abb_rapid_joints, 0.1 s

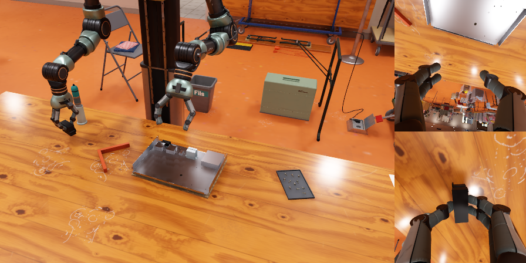R joints -10 0 90 0 -78 22, 357 -236 81, 3 0 -100, 93 -37 3, 20, tips 0 -18 145, 12 19 146, -12 19 146. L joints -20 17 121 14 -69 -72, 426 281 246, 51 -4 -86, -12 99 -12, 73, tips 0 46 146, 12 -44 147, -12 -44 146. Torso joints 932. Base. Camera 1241 639 827, -78 -26 -57, -32 95 2
T_ROB_R: MoveAbsJ [-10.2,-0.1,90.0,0.1,-77.6,21.7], vmax, fine, tool0;
T_ROB_R: g_MoveTo 20.4;
T_ROB_R: Set_thumb [0.0,-18.3,144.8];
T_ROB_R: Set_index [11.5,19.2,146.3];
T_ROB_R: Set_middle [-11.5,19.2,146.5];
T_ROB_L: MoveAbsJ [-20.3,16.9,121.1,13.9,-68.5,-72.1], vmax, fine, tool0;
T_ROB_L: g_MoveTo 73.4;
T_ROB_L: Set_thumb [0.0,46.1,145.5];
T_ROB_L: Set_index [11.5,-44.4,146.7];
T_ROB_L: Set_middle [-11.5,-44.5,146.4];
Set_torso [932.0];
Set_base [0.0,0.0,0.0];

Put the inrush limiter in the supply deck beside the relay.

T_ROB_R: MoveAbsJ [-8.7,0.3,93.7,5.3,-83.6,11.8], vmax, fine, tool0;
T_ROB_R: g_MoveTo 5.8;
T_ROB_R: Set_thumb [0.0,-3.5,138.9];
T_ROB_R: Set_index [11.5,6.7,142.3];
T_ROB_R: Set_middle [-11.5,6.6,142.5];
T_ROB_L: MoveAbsJ [-14.6,12.7,117.1,17.1,-75.3,-63.6], vmax, fine, tool0;
T_ROB_L: g_MoveTo 79.6;
T_ROB_L: Set_thumb [0.0,49.2,145.4];
T_ROB_L: Set_index [11.5,-46.9,146.4];
T_ROB_L: Set_middle [-11.5,-48.0,146.3];
Set_base [0.0,-0.1,0.0];
